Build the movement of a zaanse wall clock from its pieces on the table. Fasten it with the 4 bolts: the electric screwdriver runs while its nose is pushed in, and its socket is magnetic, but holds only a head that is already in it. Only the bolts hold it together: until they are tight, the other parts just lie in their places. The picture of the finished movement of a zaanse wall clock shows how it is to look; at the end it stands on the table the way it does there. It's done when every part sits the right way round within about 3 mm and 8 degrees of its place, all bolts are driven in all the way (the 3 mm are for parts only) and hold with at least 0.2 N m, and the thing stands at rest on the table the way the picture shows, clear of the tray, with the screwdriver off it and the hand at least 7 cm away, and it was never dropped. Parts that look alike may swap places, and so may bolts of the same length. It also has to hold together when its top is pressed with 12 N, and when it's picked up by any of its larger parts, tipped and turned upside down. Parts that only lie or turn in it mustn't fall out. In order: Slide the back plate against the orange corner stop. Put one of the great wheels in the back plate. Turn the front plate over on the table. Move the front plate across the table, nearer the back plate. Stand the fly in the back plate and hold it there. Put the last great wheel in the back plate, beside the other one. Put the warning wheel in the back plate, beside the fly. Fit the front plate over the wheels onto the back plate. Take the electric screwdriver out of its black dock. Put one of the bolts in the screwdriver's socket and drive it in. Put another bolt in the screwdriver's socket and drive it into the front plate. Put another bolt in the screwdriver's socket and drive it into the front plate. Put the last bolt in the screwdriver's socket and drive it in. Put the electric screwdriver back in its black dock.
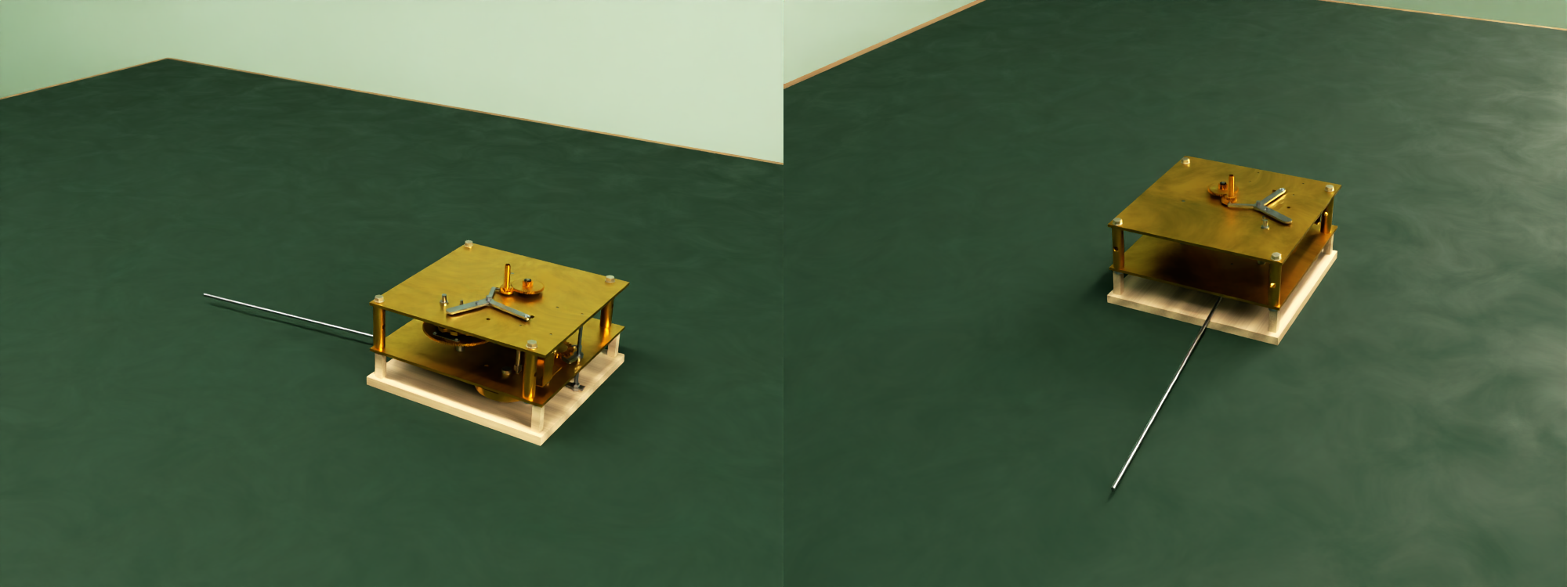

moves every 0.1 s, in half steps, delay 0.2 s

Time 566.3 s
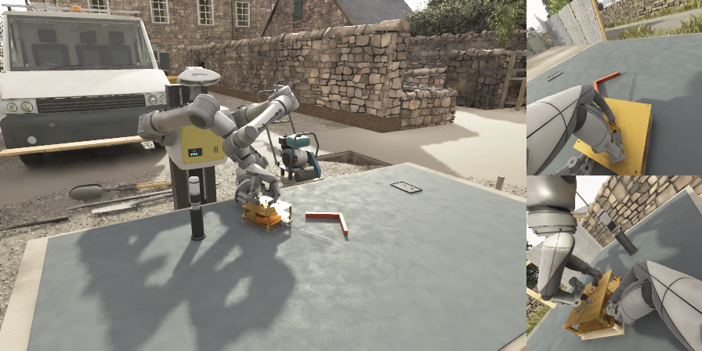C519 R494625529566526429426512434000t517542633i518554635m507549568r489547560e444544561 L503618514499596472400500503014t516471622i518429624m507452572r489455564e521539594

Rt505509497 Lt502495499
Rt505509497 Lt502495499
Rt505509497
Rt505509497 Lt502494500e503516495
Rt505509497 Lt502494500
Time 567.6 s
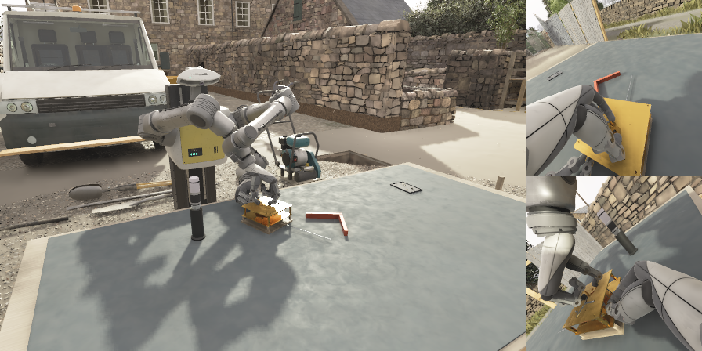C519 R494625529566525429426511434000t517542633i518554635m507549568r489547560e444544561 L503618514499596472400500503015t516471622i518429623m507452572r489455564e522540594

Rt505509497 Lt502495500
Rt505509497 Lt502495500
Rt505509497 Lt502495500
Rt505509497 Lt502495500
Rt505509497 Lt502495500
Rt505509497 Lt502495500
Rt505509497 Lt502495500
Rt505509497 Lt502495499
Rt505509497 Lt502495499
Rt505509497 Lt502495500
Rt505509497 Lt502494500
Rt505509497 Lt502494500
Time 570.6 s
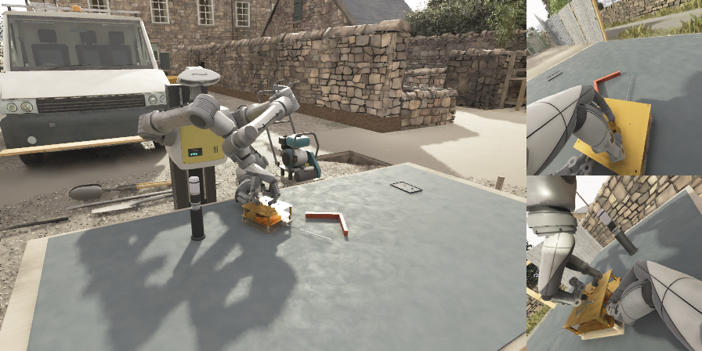C519 R494625529566526429426512434000t517542633i518554635m507549568r489547560e444544561 L503618514499596472400500503014t516471622i518429624m507452572r489455564e522540594

Rt505509497 Lt502495499
Rt505509497 Lt502495499
Rt505509497 Lt502495500
Rt505509497 Lt502495500
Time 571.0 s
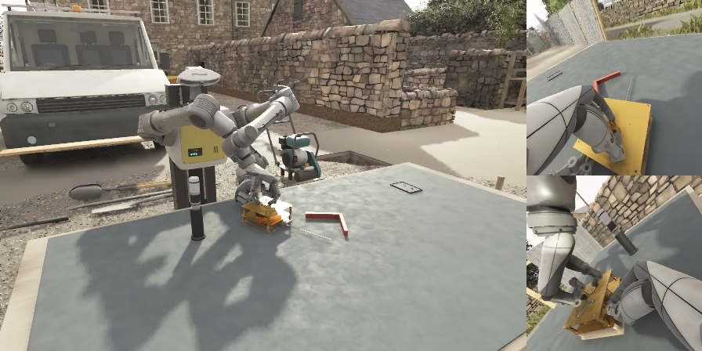C519 R494625529566526429426512434000t517542633i518554635m507549568r489547560e444544561 L503618514499596472400500503014t516471622i518429624m507452572r489455564e522540594

Rt505509497 Lt502495500
Rt505509497 Lt502495500
Rt505509497 Lt502495499
Rt505509497 Lt502495499
Rt505509497 Lt502495499
Rt505509497 Lt502495500
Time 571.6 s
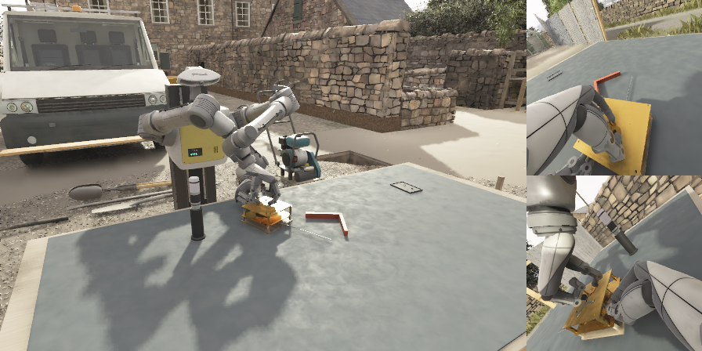C519 R494625529566526429426512434000t517542633i518554635m507549568r489547560e444544561 L503618514499596472400500503014t516471622i518429624m507452572r489455564e522540594

Rt505509497 Lt502495500
Rt505509497 Lt502495500
Rt505509497 Lt502495500
Rt505509497 Lt502495500
Rt505509497 Lt502495500
Rt505509497 L498502503499500497500t502495499
Rt505509497 Lt502495499
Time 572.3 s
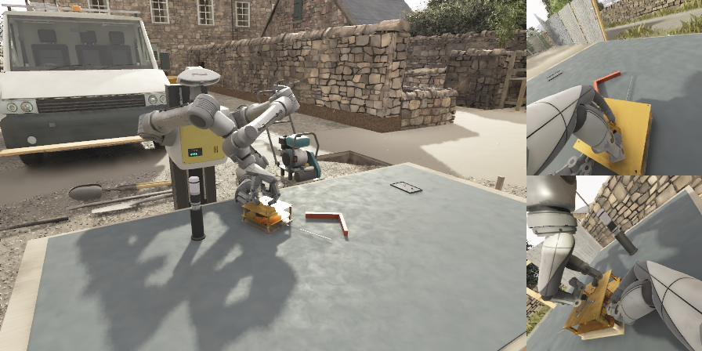C519 R494625529566526429426512434000t517542633i518554635m507549568r489547560e444544561 L503618514499596472400500503014t516471622i518429624m507452572r489455564e522540594

Rt505509497 L497502501t502495499
Rt505509497 Lt502495500
Rt505509497 Lt502495500
Rt505509497 Lt502495500
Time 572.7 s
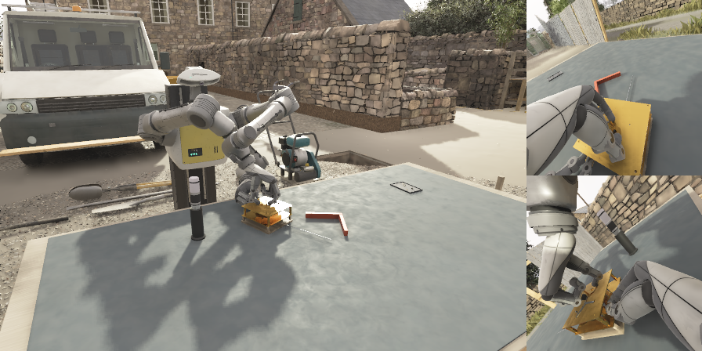C519 R494625529566526430426512434000t517542633i518554635m507549568r489547560e444544561 L503618514500596472400501503014t516471622i518429624m507452572r489455564e522540594

Rt505509497 Lt502495499
Rt505509497 Lt502495499
Rt505509497 Lt502495499
Rt505509497 Lt502495500
Rt505509497 Lt502495500
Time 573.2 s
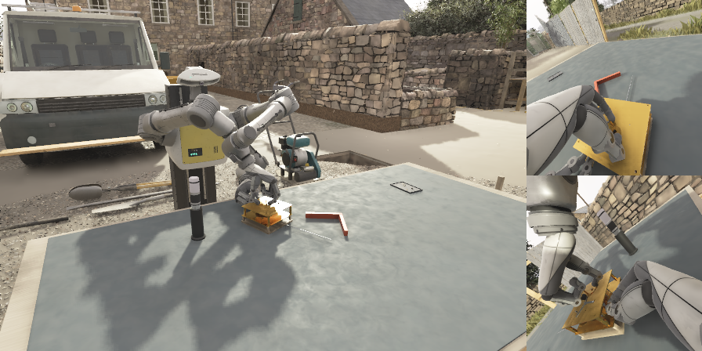C519 R494625529566526429426512434000t517542633i518554635m507549568r489547560e444544561 L503618514500596472400501503014t516471622i518429624m507452572r489455564e522540594

Rt505509497 Lt502495500
Rt505509497 Lt502495499
Rt505509497 Lt502495499
Rt505509497 Lt502495499
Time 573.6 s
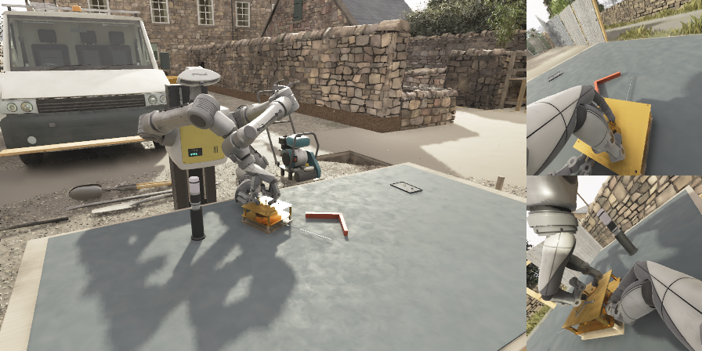C519 R494625529566526429426512434000t517542633i518554635m507549568r489547560e444544561 L503618514500596472400501503014t516471622i518429624m507452572r489455564e522540594

Rt505509497 Lt502495499
Rt505509497 Lt502495500
Rt505509497 Lt502495500
Rt505509497 Lt502495500
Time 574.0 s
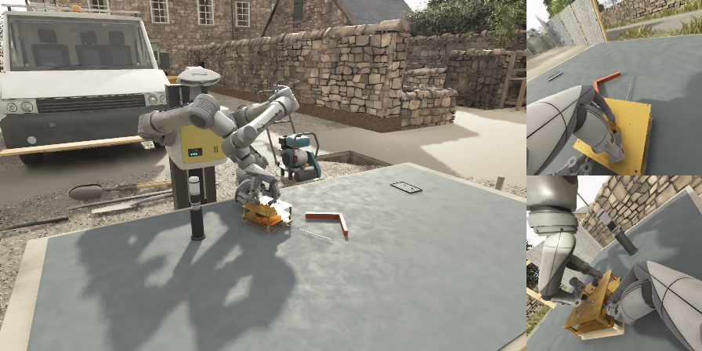C519 R494625529566526429426512434000t517542633i518554635m507549568r489547560e444544561 L503618514500596472400501503014t516471622i518429624m507452572r489455564e522540594

Rt505509497 L498502499t502495499
Rt505509497 L497502498t502495499
Rt505509497 L497502501t502495499
Rt505509497 Lt502495500
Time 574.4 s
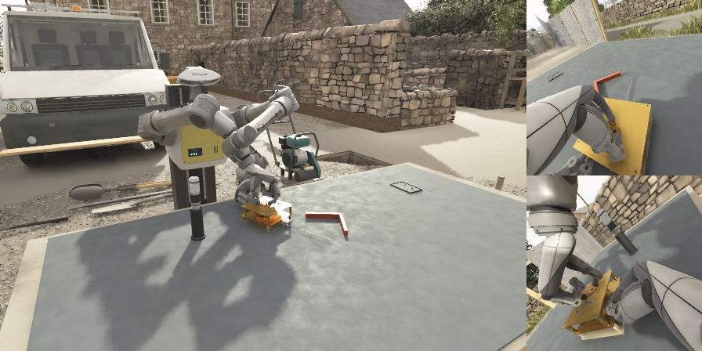C519 R494625529566525429426511434000t517542633i518554635m507549568r489547560e444544561 L503618514500596472400501503014t516471622i518429624m507452572r489455564e522540594

Rt505509497 L499500502t502495500
Rt505509497 Lt502495500
Rt505509497 Lt502495499
Rt505509497 Lt502495499
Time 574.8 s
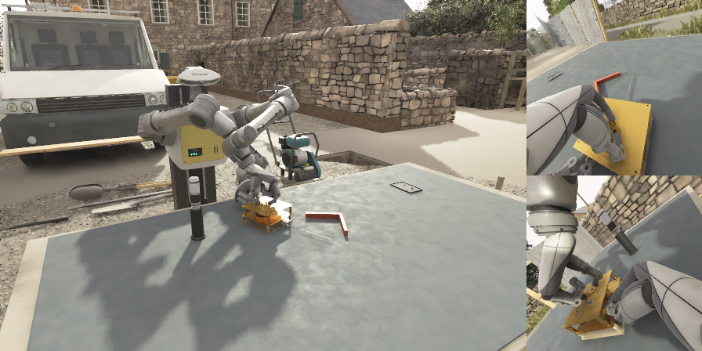C519 R494625529566526429426512434000t517542633i518554635m507549568r489547560e444544561 L503618514500596472400501503014t516471622i518429624m507452572r489455564e521540594

Rt505509497 Lt502495499
Rt505509497 Lt502495499
Rt505509497 Lt502495499
Rt505509497 Lt502495499
Rt505509497 Lt502495499
Rt505509497 Lt502495499
Rt505509497 Lt502495499
Rt505509497 Lt502495499
Rt505509497 Lt502495499
Rt505509497 Lt502495499
Rt505509497 Lt502495499
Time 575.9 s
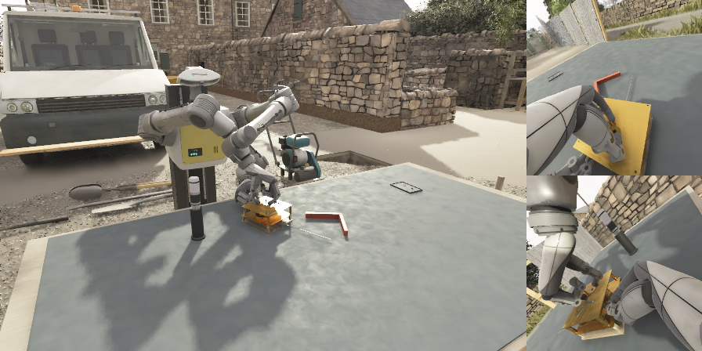C519 R494625529566526429426512434000t517542633i518554635m507549568r489547560e444544561 L503618514500596472400501503014t516471622i518429624m507452572r489455564e521540594

Rt505509497 Lt502495499
Rt505509497 L501500503t502495500
Rt505509497 L502500504502500501500t502495500
Rt505509497 L501500503t502495499
Rt505509497 L497500501t502494499
Rt505509497 Lt502494499
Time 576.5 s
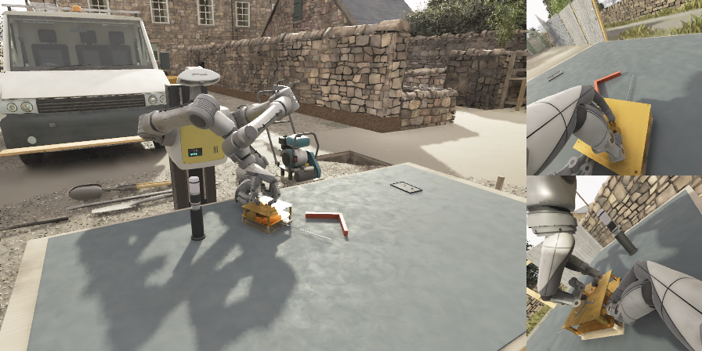C519 R494625529566526430426512434000t517542633i518554635m507549568r489547560e444544561 L504618514499596472400500502015t516471622i518429623m507452572r489455564e522540594

Rt505509497 Lt502494499
Rt505509497 Lt502494499
Rt505509497 Lt502494499
Rt505509497 Lt502494499
Rt505509497 Lt502494499
Rt505509497 Lt502494499
Rt505509497 Lt502494499
Rt505509497 Lt502494499
Rt505509497 Lt502494499
Rt505509497 Lt502494499
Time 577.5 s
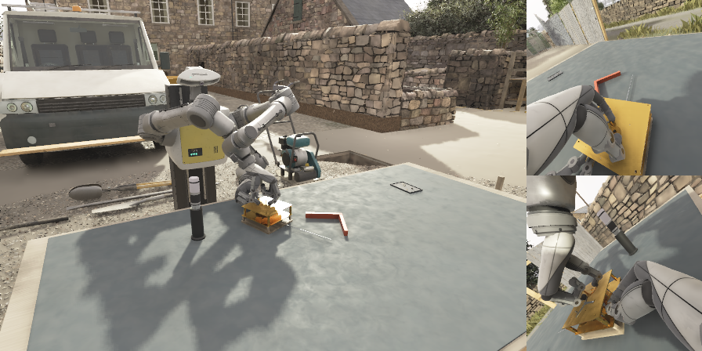C519 R494625529566526429426512434000t517542633i518554635m507549568r489547560e444544561 L503618514499596472400500503014t516471622i518429624m507452572r489455564e522540594

Rt505509497 Lt502494499
Rt505509497 Lt502494499
Rt505509497 Lt502494499
Rt505509497 Lt502494499
Rt505509497 Lt502494499
Rt505509497 Lt502494499
Rt505509497 L497500501t503494499
Rt505509497 L494500501t503494499
Rt505509497 L497500501t503495499
Rt505509497 L500500500t502495499
Rt505509497 L502500501t502495499
Rt505509497 Lt502495499
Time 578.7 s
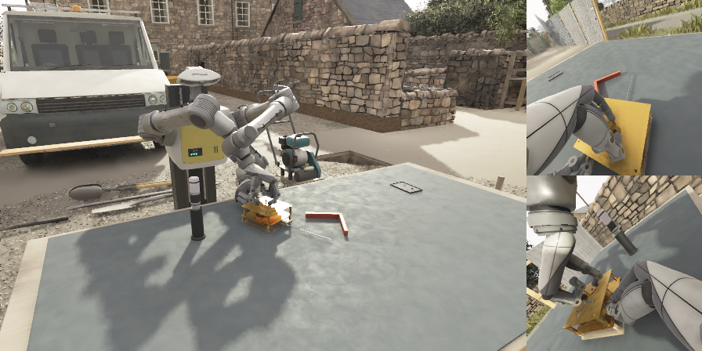C519 R494625529566526429426512434000t517542633i518554635m507549568r489547560e444544561 L503618514499596472400500503014t516471622i518428624m507452572r489455564e522540594

Rt505509497 Lt503495499
Rt505509497 Lt503495499
Rt505509497 Lt503495499
Rt505509497 Lt503495499
Rt505509497 Lt503495499
Rt505509497 Lt503495499
Rt505509497 Lt503495500
Rt505509497 Lt502495500
Rt505509497 Lt503495500
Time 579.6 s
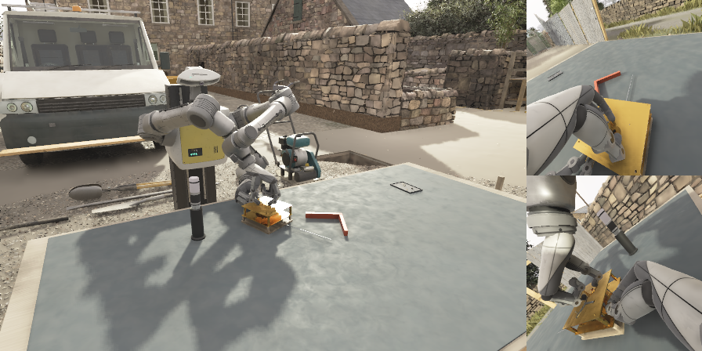C519 R494625529566526429426512434000t517542633i518554635m507549568r489547560e444544561 L503618514499596472400500502014t516471622i518429624m507452572r489455564e522540594

Rt505509497 Lt503495499
Rt505509497 Lt503495499
Rt505509497 Lt503494499
Rt505509497 Lt503494499
Rt505509497 Lt503494499
Rt505509497 L500500500498502499500t503495499
Rt505509497 L500500500499502497500t503495499
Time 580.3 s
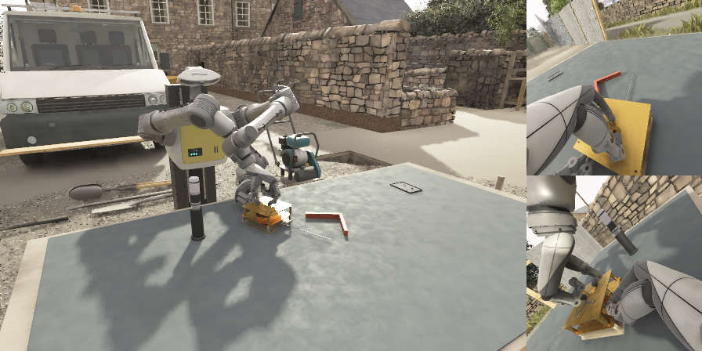C519 R494625529566526430426512434000t517542633i518554635m507549568r489547560e444544561 L503618514499596472400500502014t516471622i518429624m507452572r489455564e522540594

Rt505509497 L500500500499502497500t503494499
Rt505509497 L497500501t503494499i501505498
Rt505509497 Lt503494499
Rt505509497 Lt503494499
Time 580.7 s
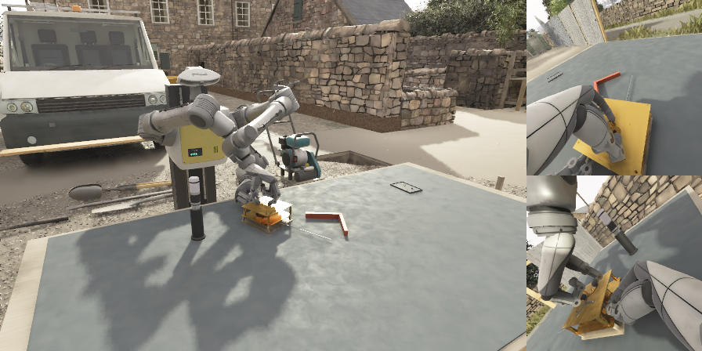C519 R494625529566526429426512434000t517542633i518554635m507549568r489547560e444544561 L503618514500596472400501503015t516471622i518429624m507452572r489455564e522540594

Rt505509497 Lt503494499
Rt505509497 Lt503494499
Rt505509497 Lt503494499
Rt505509497 Lt503494499
Rt505509497 Lt503494499
Rt505509497 Lt503494499
Rt505509497 Lt503494499
Rt505509497 Lt503494499
Rt505509497 Lt503494499
Rt505509497 Lt503494499
Rt505509497 Lt503494499
Rt505509497 Lt503494499
Rt505509497 Lt503494499
Rt505509497 Lt503494499
Rt505509497 L498498503t503494499
Rt505509497 Lt503494499
Rt505509497 Lt502495499
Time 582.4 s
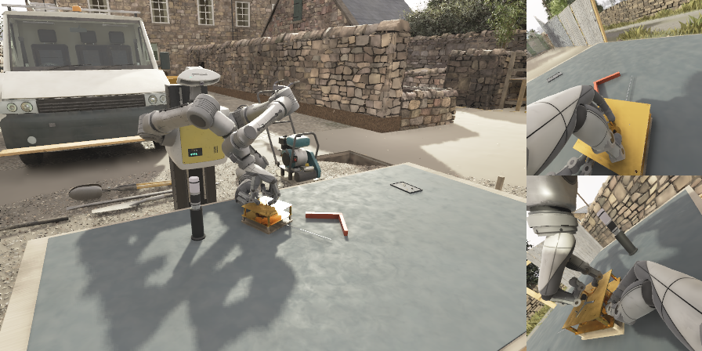C519 R494625529566526429426512434000t517542633i518554635m507549568r489547560e444544561 L503618514500596472400501504015t516471622i518429624m507452572r489455564e522540594

Rt505509497 L500498500t502495499
Rt505509497 Lt502495499
Rt505509497 Lt502495499
Rt505509497 Lt503494499
